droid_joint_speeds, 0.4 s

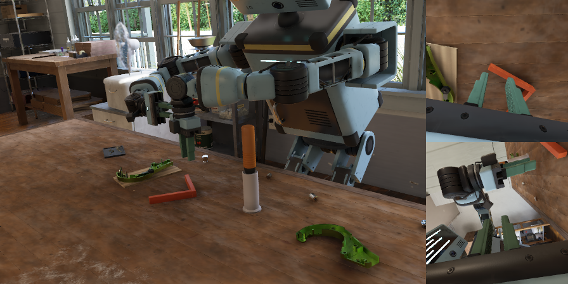R joints 89 72 -76 101 -5 62 -16, 461 -230 948, -1 100 0, 0 0 -100, 17. L joints 115 -5 -88 65 -96 90 -125, 537 -82 848, 1 1 -100, 24 97 1, 31. Torso joints 360. Base. Camera 1318 863 1264, -65 -70 -30, -71 70 -7

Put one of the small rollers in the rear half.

[0.00, 0.00, 0.00, 0.00, 0.00, 0.00, 0.00, 0.84, 0.05, 0.29, -0.02, 0.70, -0.16, 0.06, 1.40, 0.72, 0.000, 0.000, 0.000, 0.000]
